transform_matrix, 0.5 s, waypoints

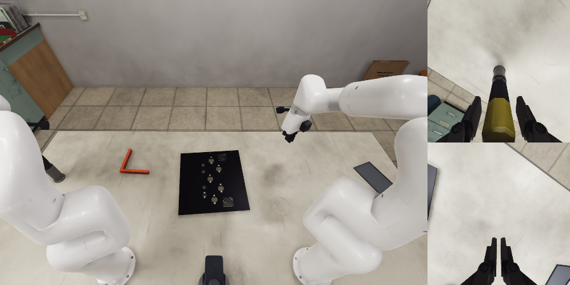R 529 -329 151, 0 0 -100, 50 -86 0, 6. L 408 699 194, 1 0 -100, -79 -62 -1, 56. Camera -82 0 806, 66 0 -75, 0 -100 0
right matrix: 0.864 0.504 0.001 0.529 0.504 -0.864 -0.001 -0.329 0.000 0.001 -1.000 0.151; gripper: 0.006
left matrix: 0.617 -0.787 0.012 0.408 -0.787 -0.617 0.000 0.699 0.007 -0.010 -1.000 0.194; gripper: 0.056

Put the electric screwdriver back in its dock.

right matrix: 0.864 0.504 0.001 0.529 0.504 -0.864 -0.001 -0.330 0.000 0.001 -1.000 0.151; gripper: 0.008
left matrix: 0.618 -0.786 0.015 0.409 -0.786 -0.618 0.003 0.700 0.007 -0.014 -1.000 0.262; gripper: 0.070
